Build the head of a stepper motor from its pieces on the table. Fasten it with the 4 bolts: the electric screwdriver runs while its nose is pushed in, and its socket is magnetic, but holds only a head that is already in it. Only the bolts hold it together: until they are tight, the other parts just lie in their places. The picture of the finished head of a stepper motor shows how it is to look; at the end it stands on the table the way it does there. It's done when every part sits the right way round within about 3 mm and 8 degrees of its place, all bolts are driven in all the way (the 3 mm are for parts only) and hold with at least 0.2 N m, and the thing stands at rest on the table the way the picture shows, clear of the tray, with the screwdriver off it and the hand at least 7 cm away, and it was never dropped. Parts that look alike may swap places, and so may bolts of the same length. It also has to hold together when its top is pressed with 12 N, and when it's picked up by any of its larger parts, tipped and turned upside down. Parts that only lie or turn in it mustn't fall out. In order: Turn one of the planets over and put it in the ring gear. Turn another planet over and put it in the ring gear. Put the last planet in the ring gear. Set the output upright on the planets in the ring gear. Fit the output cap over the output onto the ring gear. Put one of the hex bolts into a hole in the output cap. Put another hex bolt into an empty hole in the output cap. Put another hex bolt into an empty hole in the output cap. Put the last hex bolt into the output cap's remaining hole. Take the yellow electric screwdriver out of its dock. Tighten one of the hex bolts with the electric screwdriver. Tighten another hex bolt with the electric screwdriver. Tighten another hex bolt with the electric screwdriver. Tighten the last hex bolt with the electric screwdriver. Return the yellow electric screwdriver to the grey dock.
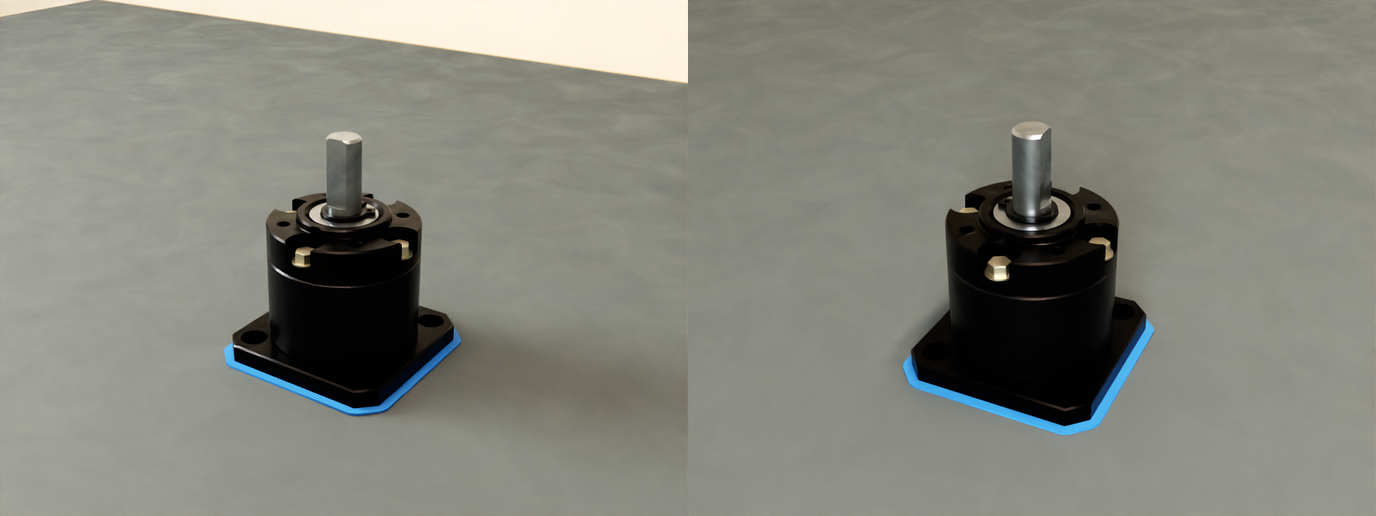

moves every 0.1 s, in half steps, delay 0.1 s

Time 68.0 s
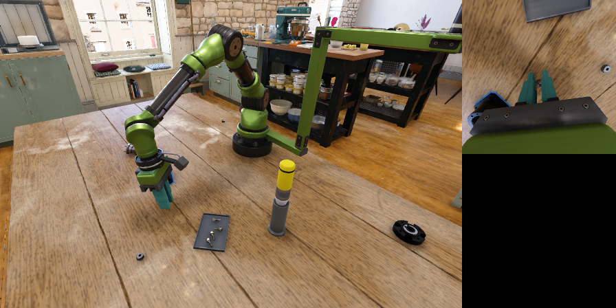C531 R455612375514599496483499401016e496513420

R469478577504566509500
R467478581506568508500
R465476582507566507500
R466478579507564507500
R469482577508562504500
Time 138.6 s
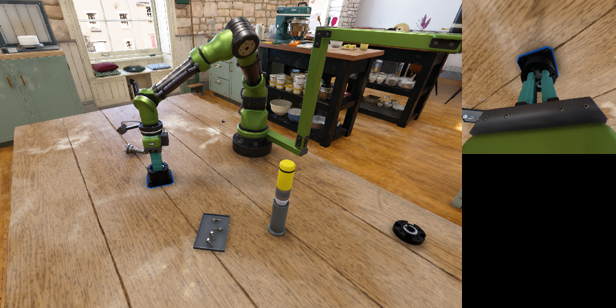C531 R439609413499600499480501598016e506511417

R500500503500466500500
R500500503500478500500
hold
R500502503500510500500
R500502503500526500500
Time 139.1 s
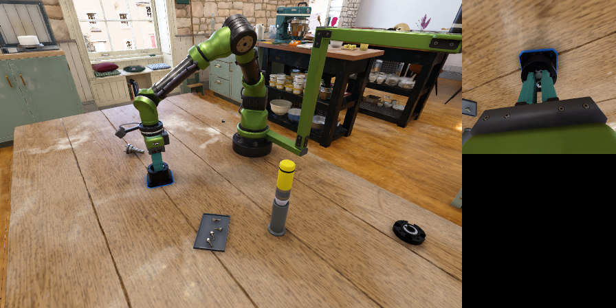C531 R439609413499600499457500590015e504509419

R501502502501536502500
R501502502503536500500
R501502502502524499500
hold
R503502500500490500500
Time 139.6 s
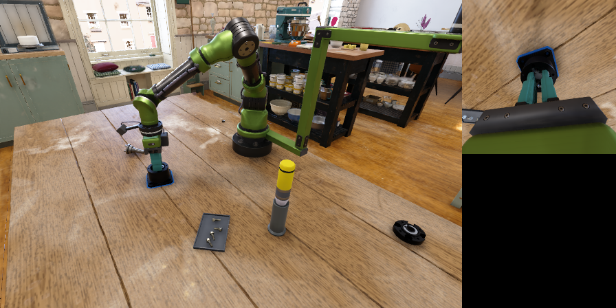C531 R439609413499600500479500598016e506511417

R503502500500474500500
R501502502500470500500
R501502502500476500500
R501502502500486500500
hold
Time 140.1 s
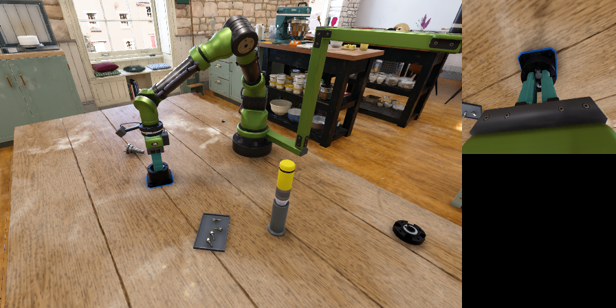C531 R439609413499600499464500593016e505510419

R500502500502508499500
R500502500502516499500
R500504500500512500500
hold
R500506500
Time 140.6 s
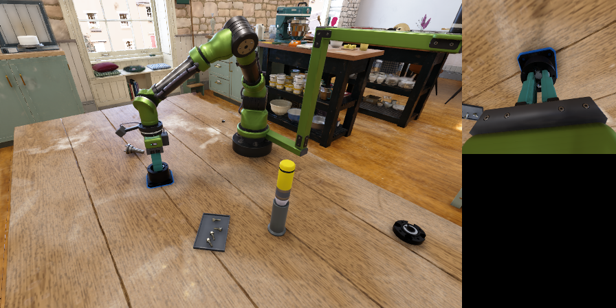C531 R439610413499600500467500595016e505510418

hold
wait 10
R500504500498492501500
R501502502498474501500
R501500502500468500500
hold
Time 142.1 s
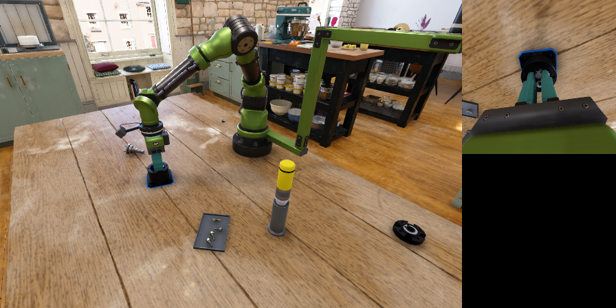C531 R439609413499600499459500591016e505509419

R500502503499502498500
R501500502500524500500
R501500502500542500500
R501500502502548499500
R502502499502538499500
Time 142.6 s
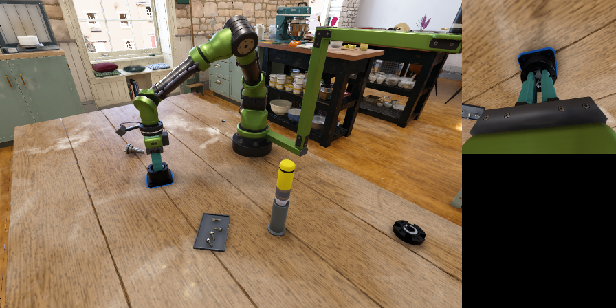C531 R439609413499600499469501595016e505510418

R503502500500520500500
R503502500500498500500
R503502500500474500500
R501502502499462498500
R500502503499464498500
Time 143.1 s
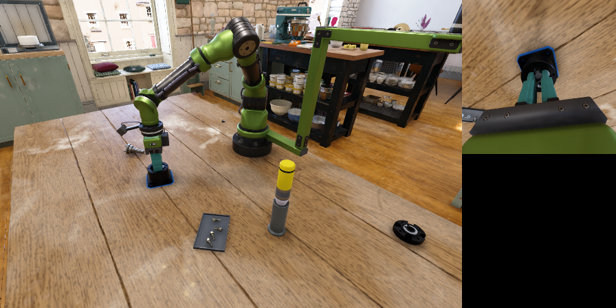C531 R439609413499600499473500596016e506511417

R500502503500474500500
hold
R501502502503502500500
R501502502503516500500
R501502502500520500500
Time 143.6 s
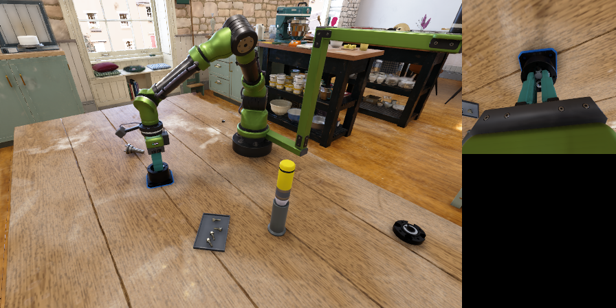C531 R439609413499600500462500592016e505510419

R501504502
R501504502
hold
R500506500
hold
hold
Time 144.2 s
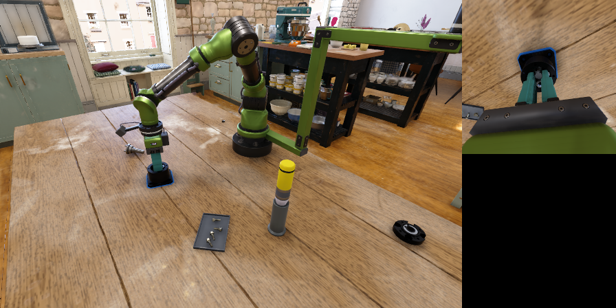C531 R439609413499600500468500595016e505510418

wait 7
R500504500500490500500
R501500502500472500500
R500500500498468501500
hold
R500500503502506499500
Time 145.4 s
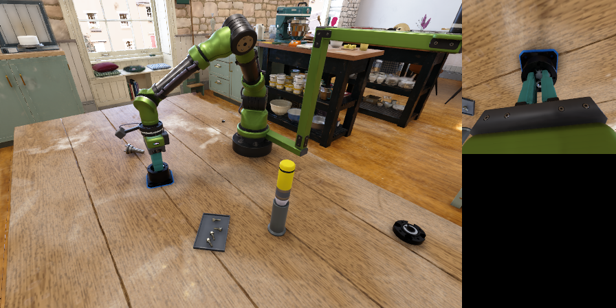C531 R439609413499600499453500588016e504509420

R501500502502528499500
R501500502500542500500
R501500502500546500500
R502500499500536500500
R503502500502518499500
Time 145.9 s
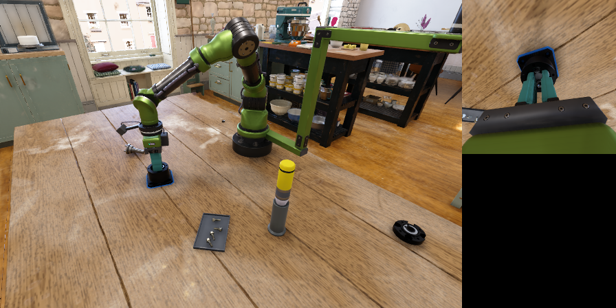C531 R439609413499600499481500598016e506511417

R503502500500496500500
R502502499500472500500
R500502500500462500500
R498502501500466500500
R498502501500476500500
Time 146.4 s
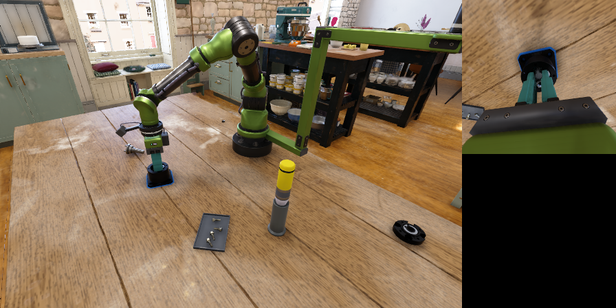C531 R439609413499600500468500595016e505510418

hold
R501502502500504500500
R501502502500516500500
R501504502500518500500
R500504500500512500500
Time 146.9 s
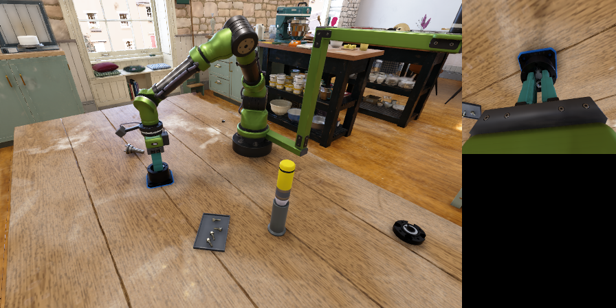C531 R439609413499600499465500594016e505510418

hold
hold
R500506500
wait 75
R500504500
R500500500
R502498499
R503498500
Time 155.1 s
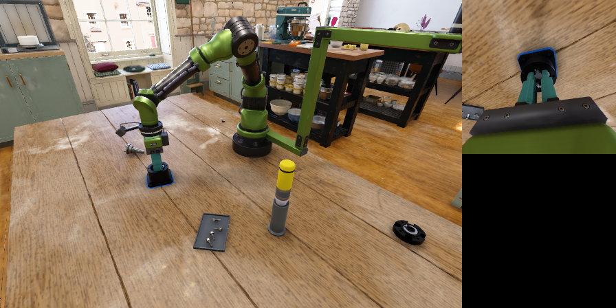C531 R439609413499600500468500595016e505511418

R501498502500490500500
R501498502502472499500
R502498503502472499500
R502500503499486498500
R502500503500506497500
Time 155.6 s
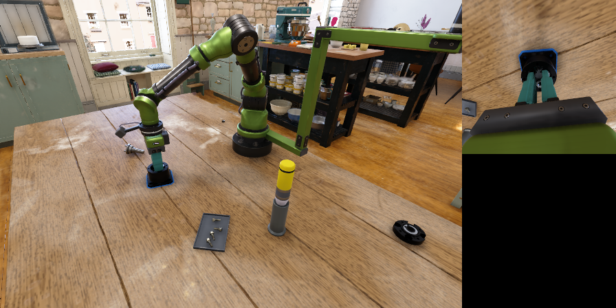C531 R439609413498600499455500589016e505509419

R503500500502526499500
R504500499502538499500
R504502499502542499500
R504502499500534497500
hold
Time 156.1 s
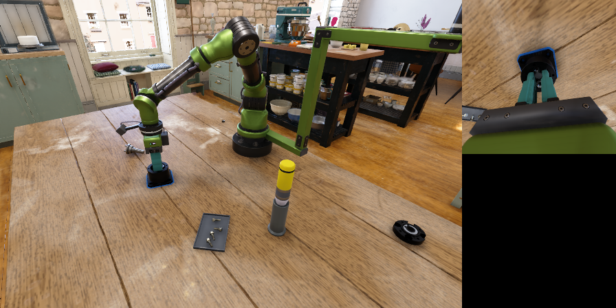C531 R439609413499600500477500597016e506511417

R503502500500496500500
R503500500500476500500
R501500502499462498500
R501500502500456497500
R501500502502466499500
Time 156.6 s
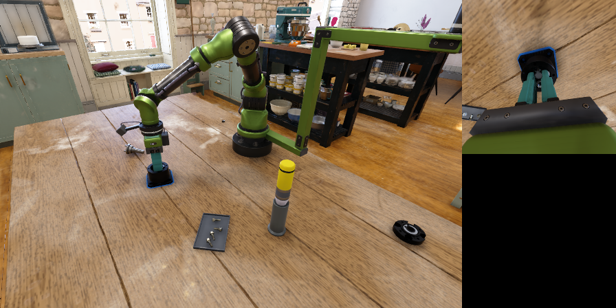C531 R439609413499600499468501595016e505510418

hold
R502500503500506500500
R501502502500524500500
R503502500502538499500
R503502500502544499500
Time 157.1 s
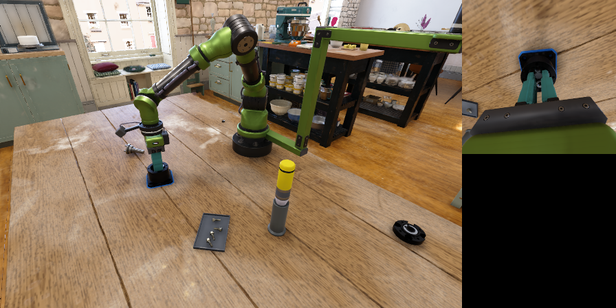C531 R439609413498600499462500592016e505510419

R504502499500534497500
R506502501500516497500
R506502501500496500500
R503502500500474500500
R503502500502462499500
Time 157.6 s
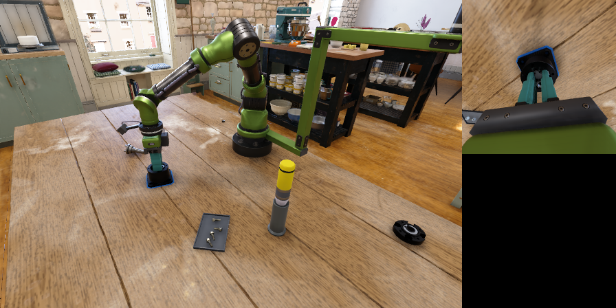C531 R439609413498600499481500598016e506511416

R501502502502458499500
R501500502499466498500
R501500502499482498500
R500500503500502500500
R500500503500524500500
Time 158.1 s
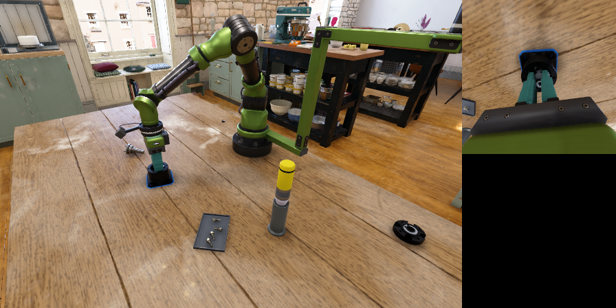C531 R439609413499600499454500589015e505509419

R501500502502536499500
R501500502502532499500
R503502500500522500500
hold
R503502500502498499500
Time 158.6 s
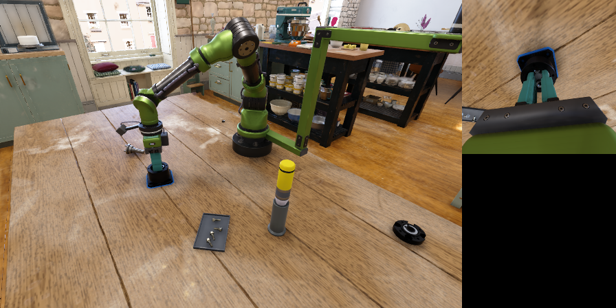C531 R439609413498600499476501597016e506511417

R503502500502486499500
R503502500500482497500
R501504502
hold
hold
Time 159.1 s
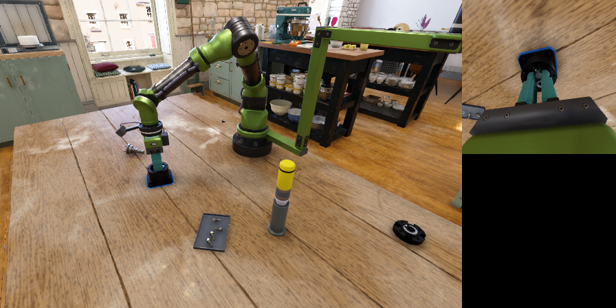C531 R439609413500600499469500595016e505511418

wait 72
R500502503
R498500501501496502500
R498500501501482502500
R498502501500466500500
R498502501500466500500
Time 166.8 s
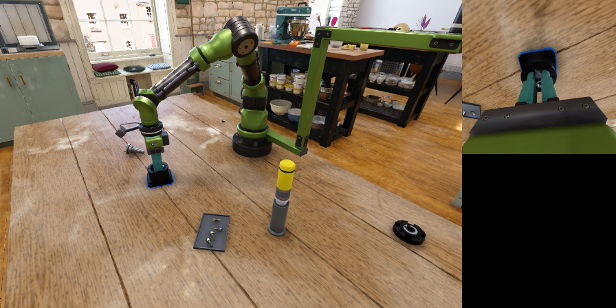C531 R439609413499600500460500592015e505510418

R500502503500474500500
R501500504500494500500
R501500504500510500500
R501500504500526500500
R500500503503538500500
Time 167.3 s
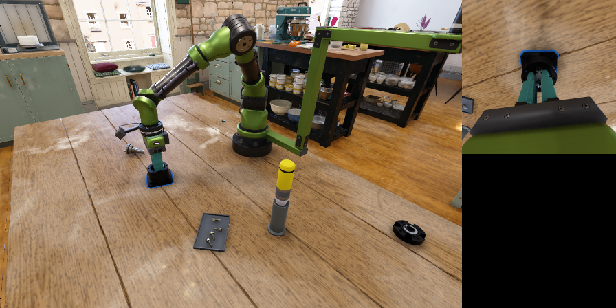C531 R439610413499600499454501589015e504509420

R501500502503544500500
R501500502502546499500
R503500500500536500500
R502502499500524500500
R503502498499508498500
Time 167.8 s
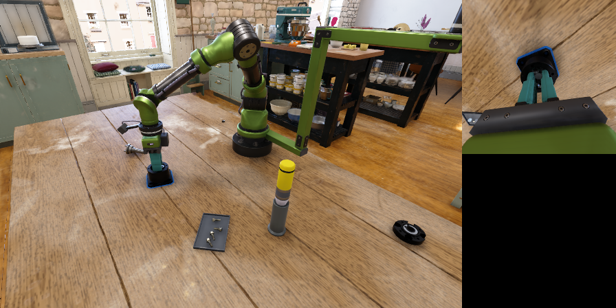C531 R439609413498600500486500599015e506512416

R502502499499490498500
R500500497500474500500
R499500498500462500500
R500500500500456500500
R498500501500456500500
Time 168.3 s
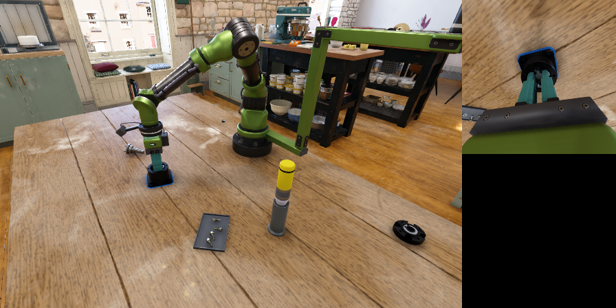C531 R439610413499600499468500595016e506511417

R498500501500464500500
R500500503500478500500
R500500503500494500500
R501500504500510500500
R500500503501528502500
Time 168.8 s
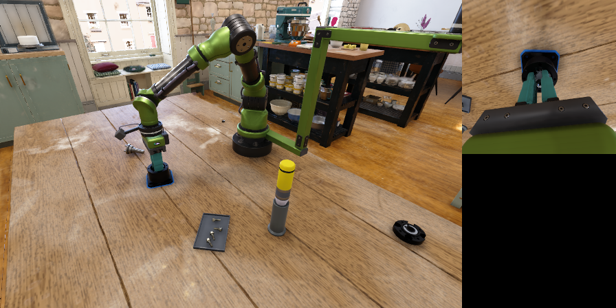C531 R439610413499600499449501586015e504509420

R500500503503540500500
R500500500502544499500e505508489
R501500502500544500500
R500500500500536500500
R502500499500524500500
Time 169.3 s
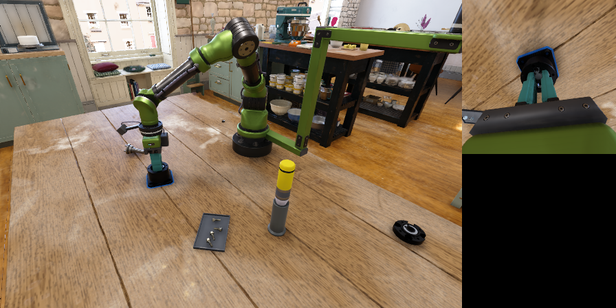C531 R439610413499600499484500599016e506511417

R502500499500506500500
R502500499499490498500
R502500499499472498500
R501500502500460500500
R501502502500456500500
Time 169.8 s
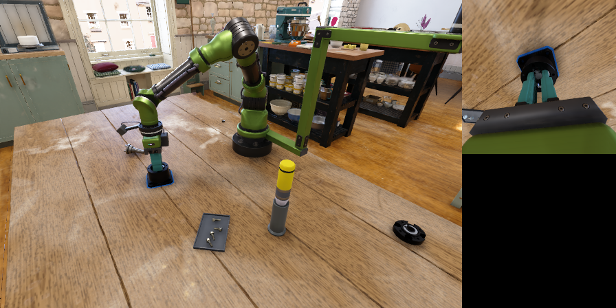C531 R439610413499600499480500598016e505511417

R501500502500458500500
R501500502500466500500
R501500504502476499500
R501500504502492499500
R501500504502510499500
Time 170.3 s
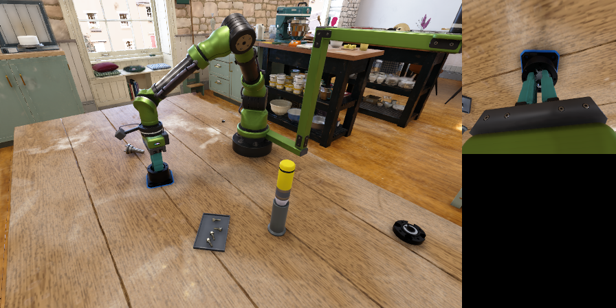C531 R439610413499600499448501586016e504509420

R501500504502528499500
R500500503500540500500
R501500502501544502500
R501502502502544499500
R501502502502536499500
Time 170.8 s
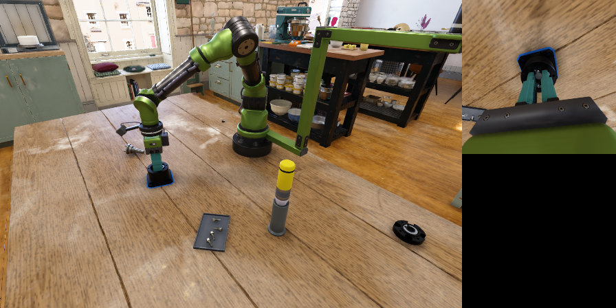C531 R439610413499600499477500597016e505510418

R501502502500524500500
R502502499500506500500
R502502499500490500500
R500500500500472500500
R500500500499462498500
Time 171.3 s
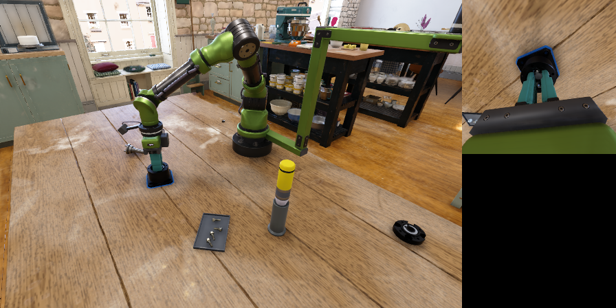C531 R439610413499600500484500599015e506512416

R500500500500474500500
R501500502500490500500
hold
hold
hold
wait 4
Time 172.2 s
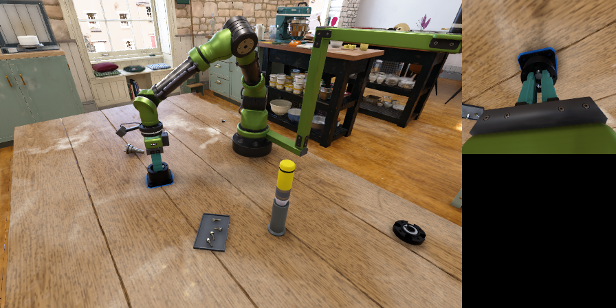C531 R439610413499600499468501595016e505510418

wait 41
R500502500
hold
hold
R500502500
hold
hold
hold
hold
hold
R498500501
hold
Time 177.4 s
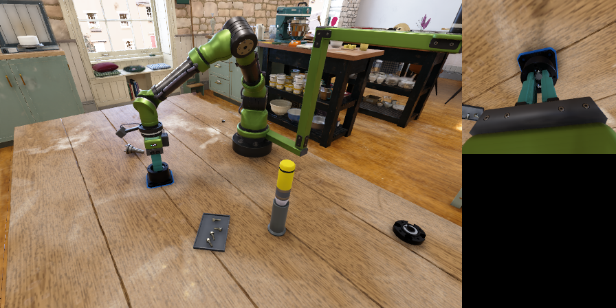C531 R439610413500600499468501595016e505511418

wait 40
R498500501501500502514
R498500501501500502504
hold
hold
R500500503
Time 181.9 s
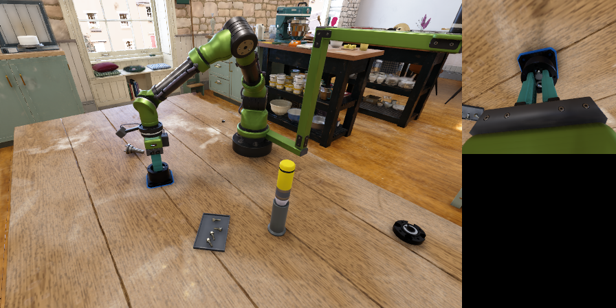C531 R439610413499600499468500595017e505511418

hold
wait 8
R500500503500500500495
hold
R500500503500500500495
hold
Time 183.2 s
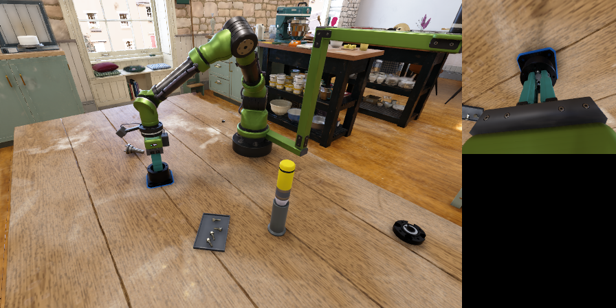C531 R439610413499600499469500595012e505511418

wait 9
R500498500
R500496500
R502494499
R502490499
R503482500
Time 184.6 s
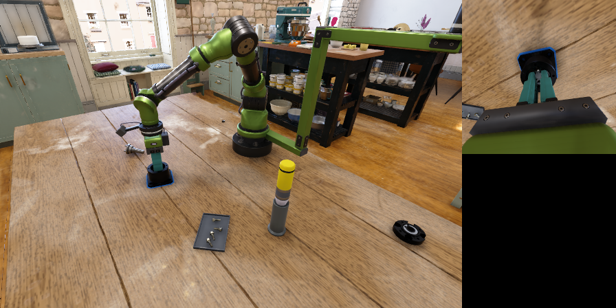C531 R439609413499600499468500595012e505510418

R507478503500500500532
R514476505
R518478504
R518484504
R514490505
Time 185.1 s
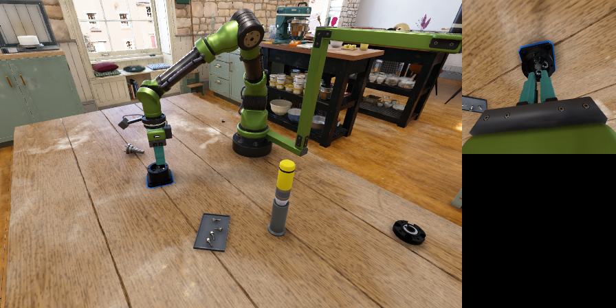C531 R443603414499600499468501595012e509506421

R508496504
R505498504
R503500500
hold
hold
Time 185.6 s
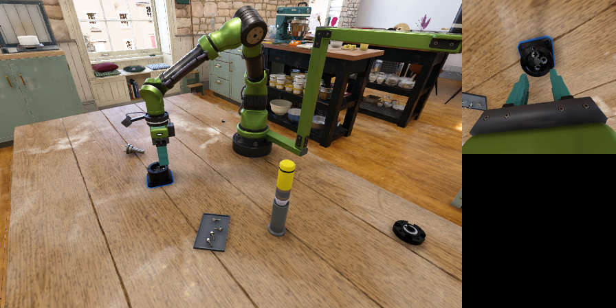C531 R444602415499600499468501595044e511505423

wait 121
R500500500500500500490
R501500502
R502498503
R507496513502498499500
R512494526
R520488548500496497500
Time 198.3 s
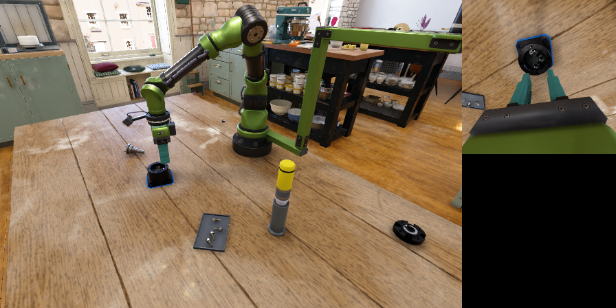C531 R445602417500600500468500595034e511504424

R524482567500492497500
R523480582500492497500
R520480592502492496500
R516482597502490496500
R511486601502490496500
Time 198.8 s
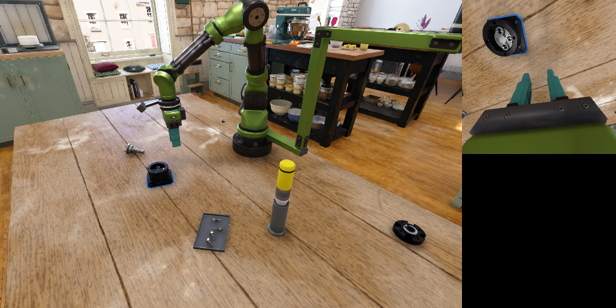C531 R451597438502600500461500592034e514496437

R505492603504490495500
R501496603504490495500
R498502600502492496500
R500508599502492496500
R505508600503492498500
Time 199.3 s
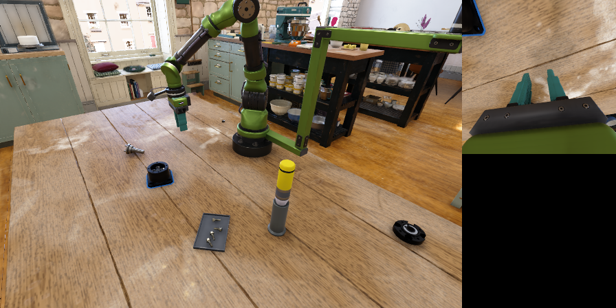C531 R452596466506600502453501588034e510492448

R514504601503492498500
R520504599503492498500
R523508597503492498500
R532510595503494498500
R539510595503494498500
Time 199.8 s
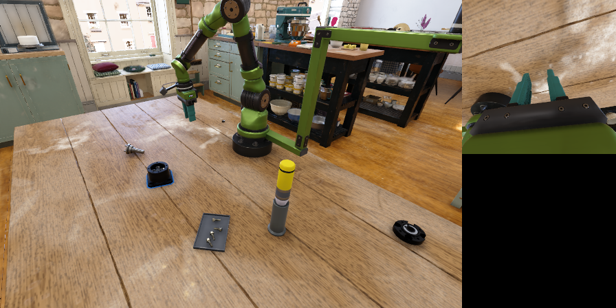C531 R457598494508600505446500584034e503493454

R546512590503492498500
R550516587503492498500
R556520581502494496500
R561524574502494496500
R566528568503492498500
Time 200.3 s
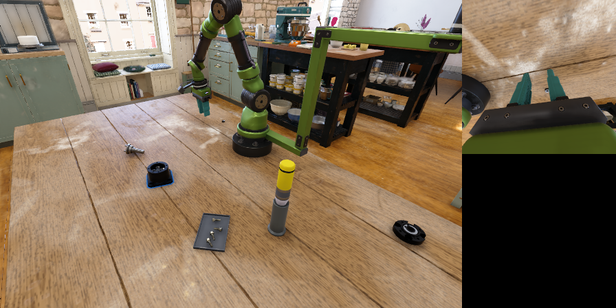C531 R471602518510599507441500581034e496494463

R572532562503490498500
R571532554505492496500
R567532548505492496500
R551526537
R535518524502496499500
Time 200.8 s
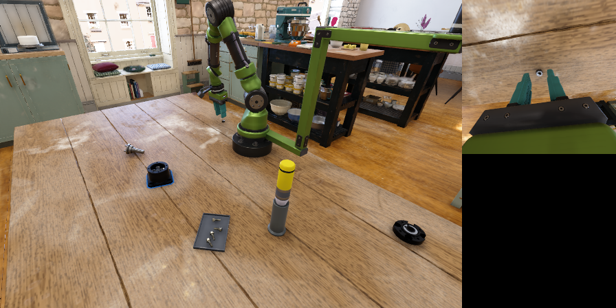C531 R490611534512599511435499576034e490496475

R519510513
R508504504
R503500500
hold
hold
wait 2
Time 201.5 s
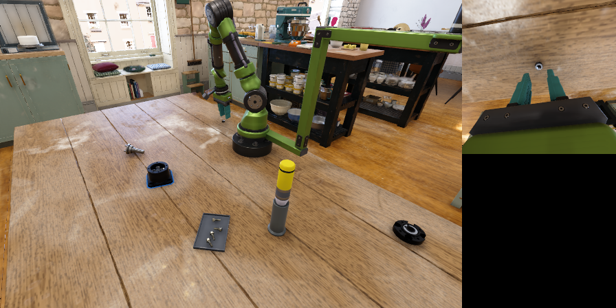C531 R494613536512598512434499575034e489497479

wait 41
R500500500500500500494
R500500497
R504500492500506500500
R509500479500516500500
R514502465500528500500
R522502449500544500500
R525502442500558500500
